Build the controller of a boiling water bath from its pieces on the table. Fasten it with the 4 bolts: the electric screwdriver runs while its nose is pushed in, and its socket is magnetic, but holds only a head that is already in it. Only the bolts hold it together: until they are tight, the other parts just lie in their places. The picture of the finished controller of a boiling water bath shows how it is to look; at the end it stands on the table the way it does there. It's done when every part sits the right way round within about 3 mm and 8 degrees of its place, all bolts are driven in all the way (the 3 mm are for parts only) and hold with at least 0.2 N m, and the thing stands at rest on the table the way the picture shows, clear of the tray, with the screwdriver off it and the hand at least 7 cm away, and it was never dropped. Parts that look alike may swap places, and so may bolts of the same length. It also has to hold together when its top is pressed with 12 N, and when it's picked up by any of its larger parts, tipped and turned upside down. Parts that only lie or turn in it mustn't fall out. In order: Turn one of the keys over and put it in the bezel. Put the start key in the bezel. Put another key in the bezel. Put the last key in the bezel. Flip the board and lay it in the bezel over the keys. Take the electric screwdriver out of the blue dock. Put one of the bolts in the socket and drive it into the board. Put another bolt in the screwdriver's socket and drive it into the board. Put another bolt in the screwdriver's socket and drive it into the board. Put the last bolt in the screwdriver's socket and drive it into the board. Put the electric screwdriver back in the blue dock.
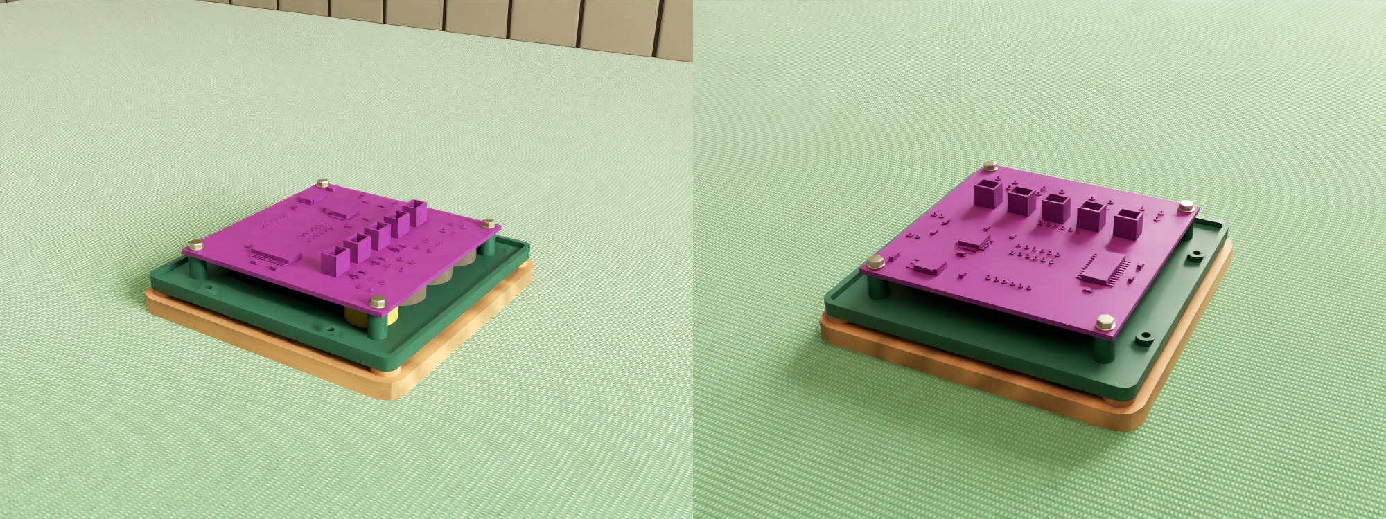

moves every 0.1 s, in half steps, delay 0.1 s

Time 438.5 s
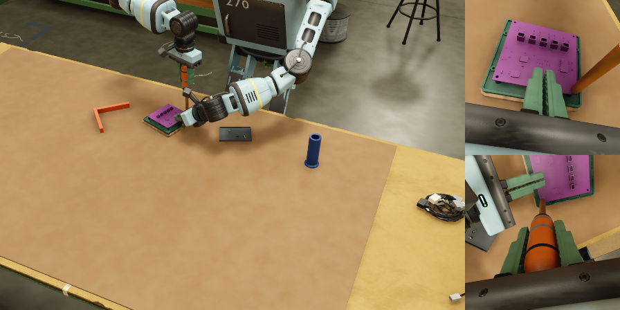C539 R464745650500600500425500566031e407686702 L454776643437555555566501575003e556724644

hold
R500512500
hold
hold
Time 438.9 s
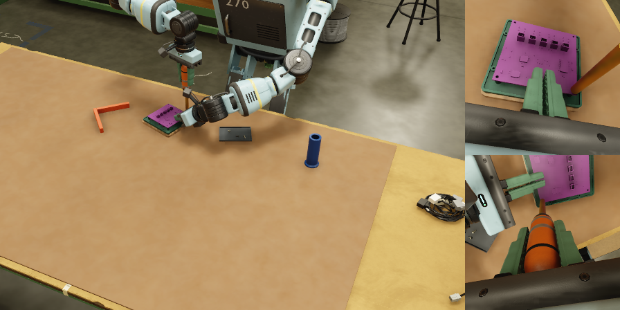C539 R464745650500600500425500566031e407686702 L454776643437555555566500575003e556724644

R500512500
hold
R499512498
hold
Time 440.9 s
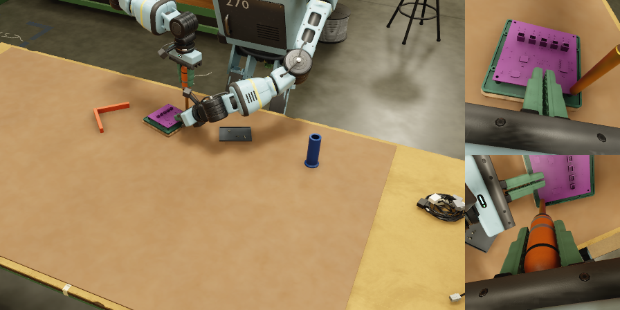C539 R464746650500600500425500566031e407687702 L454776643437555555566501575003e556724644

hold
hold
hold
hold
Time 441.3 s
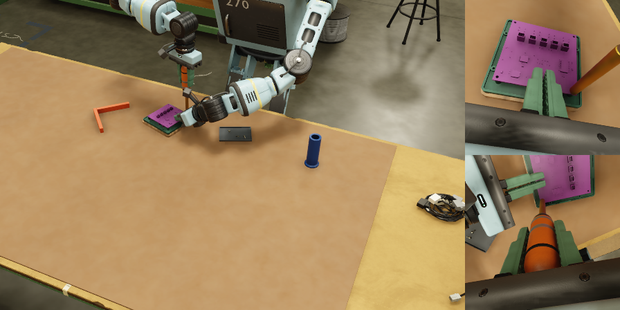C539 R464746650500600500424500566031e407687702 L454776643437555555566501575003e556724644

hold
hold
hold
hold
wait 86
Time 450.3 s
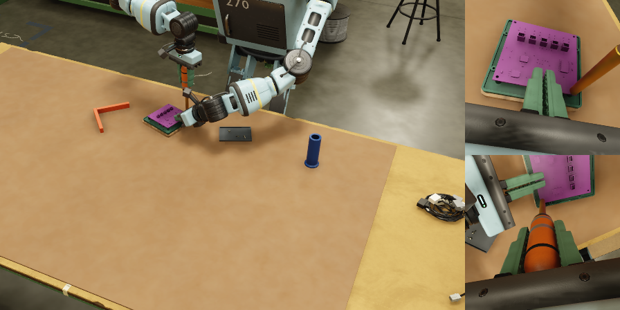C539 R464746650500600500425500566031e407687702 L454776643437555555566501575003e556724644

hold
hold
hold
R500512500
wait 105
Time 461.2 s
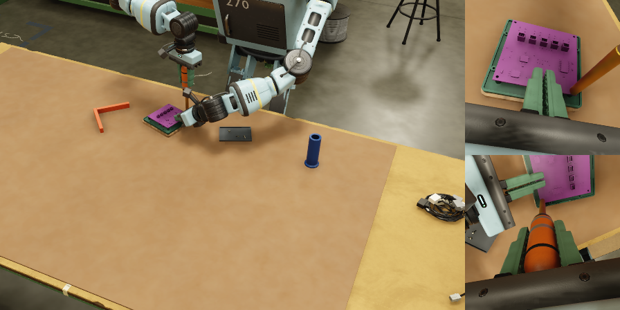C539 R464746650500600500425500566031e407687702 L454776643437555555566501575003e556724644

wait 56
R500510500
R500506500
R500502500
R500496500
R500492500
R500488500
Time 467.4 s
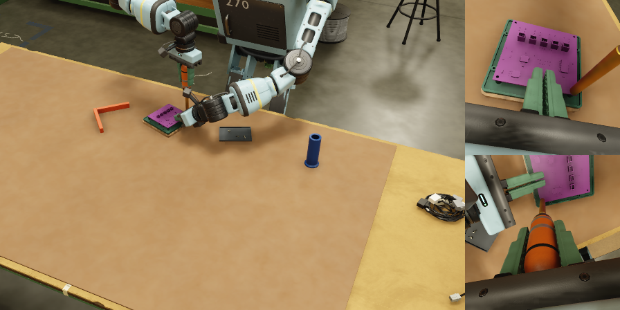C539 R464745650500600500425500566031e407686702 L454776643437555555566500575003e556724644

R500480500 L501514502
R500478500 L501510502
R499484498 L501502502
R499490498 L503492501
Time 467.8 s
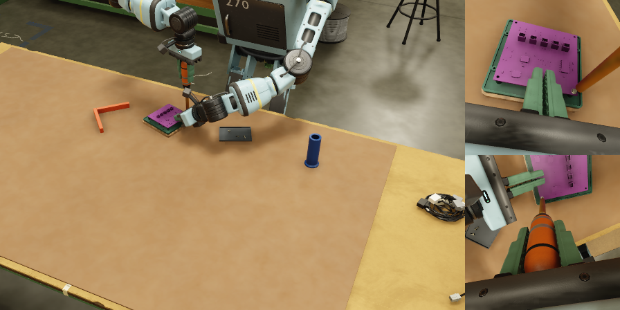C539 R464741650501600500425500566031e407685702 L454776643437555555566500575003e556724643

L506478498501498497500
L512470491502494495500
L520472486509490488500
R498500501 L527478486513482478500
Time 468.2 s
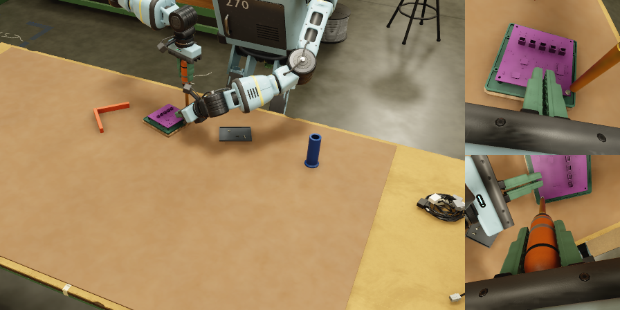C539 R464740650501600500425500566031e407684702 L456771642437556554564497577003e559723641

R498498501 L529486487520472467500
R501492497 L529490487524466461500
R504482492 L528494488527460458500e521464475
R506472487 L528496490528456456500
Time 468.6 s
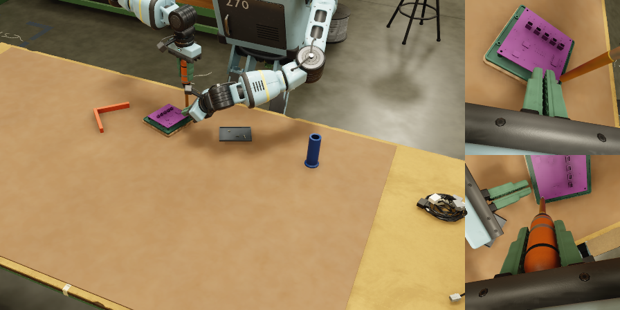C539 R464739650501600500425500566031e407684702 L462768639441563550542471586003e566718636

R509466478 L530496489527456456500
R512464468 L532498488525454459504
R513468461500502500500 L530496489524452459500
R514474457 L531498491524452459504
